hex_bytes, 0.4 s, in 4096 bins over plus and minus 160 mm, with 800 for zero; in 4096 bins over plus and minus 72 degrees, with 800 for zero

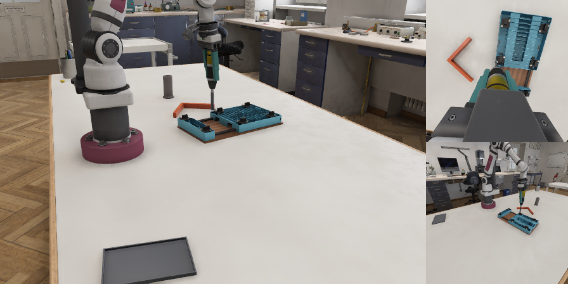R -2 268 1241, 10 99 8, 57 1 -82, 33. Camera 1186, 0 38 93, 100 0 0

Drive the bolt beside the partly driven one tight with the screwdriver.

8208077E9800800800FD4
